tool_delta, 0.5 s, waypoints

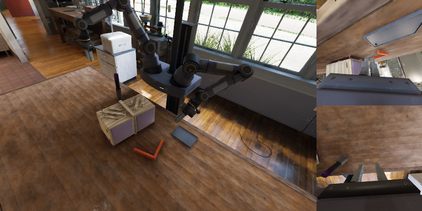R -472 433 993, 0 100 0, -76 0 65, 36. L 149 654 619, -69 57 -45, 36 -27 -89, 6. Base. Camera 725, 3 65 76, 100 -5 0

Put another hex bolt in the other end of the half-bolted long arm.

R500500500 L397471481508517573494 B500500500
